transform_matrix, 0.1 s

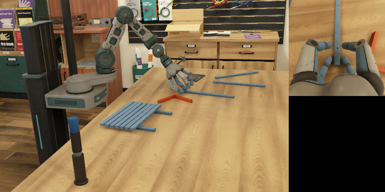R 631 206 795, 63 -11 -77, -65 -61 -45, 52, tips 0 -35 157, 34 0 157, 0 36 157, -36 0 158. Base. Camera 993 -1667 1400, -30 90 -32, 95 30 -5
matrix: 0.418 -0.650 0.634 0.631 -0.785 -0.610 -0.107 0.206 0.456 -0.453 -0.766 0.795; gripper: 0.052; thumb: 0.000 -0.035 0.157; index: 0.034 0.000 0.157; middle: 0.000 0.036 0.157; ring: -0.036 0.000 0.158
base: 0.000 0.000 0.000

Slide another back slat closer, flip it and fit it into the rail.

matrix: 0.418 -0.650 0.635 0.633 -0.785 -0.610 -0.107 0.207 0.457 -0.454 -0.765 0.808; gripper: 0.060; thumb: 0.000 -0.039 0.158; index: 0.039 0.000 0.157; middle: 0.000 0.040 0.157; ring: -0.039 0.000 0.157
base: 0.000 0.000 -0.001
